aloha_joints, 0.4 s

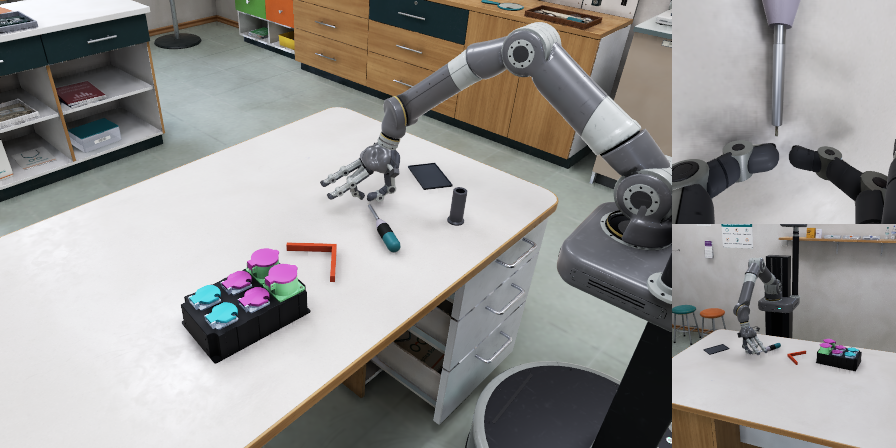R joints 1 50 4 82 9 46 -84, 747 92 28, 17 28 -94, 50 80 33, 9, tips 0 -17 158, 30 119 162, 0 15 160, -30 125 157. Torso joints 679. Base. Camera -129 1197 915, 55 -61 -57, -74 -67 1
[0.018, 0.870, 0.063, 1.437, 0.160, 0.795, -1.467, 0.06, 0.000, -0.017, 0.158, 0.030, 0.119, 0.162, 0.000, 0.015, 0.160, -0.030, 0.125, 0.157, 0.679, 0.000, 0.000, 0.000]

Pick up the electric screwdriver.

[0.000, 0.822, 0.032, 1.422, 0.149, 0.870, -1.479, 0.06, 0.000, -0.017, 0.158, 0.030, 0.122, 0.159, 0.000, 0.015, 0.160, -0.030, 0.125, 0.157, 0.679, 0.000, 0.000, 0.000]
